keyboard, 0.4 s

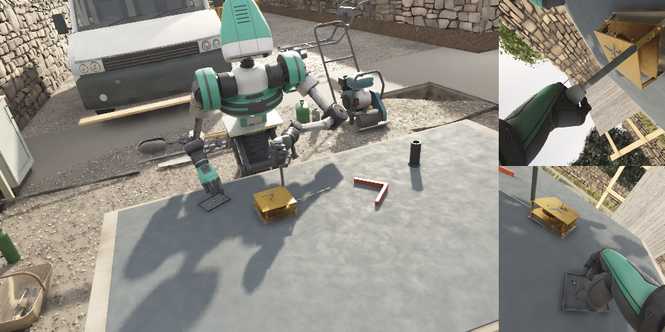R -226 772 1221, 20 98 -7, 36 -14 -92, 3, tips 18 34 106, 19 60 108, 6 43 74, -10 40 66, -22 39 59. L 45 606 1110, 26 3 -97, 97 -7 25, 0, tips 35 -65 102, 20 -38 68, 6 -37 68, -9 -32 64, -22 -31 61. Base. Camera 1563, -7 47 88, 99 14 0

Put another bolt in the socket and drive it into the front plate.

L> r13 s1 middle -1 1 0
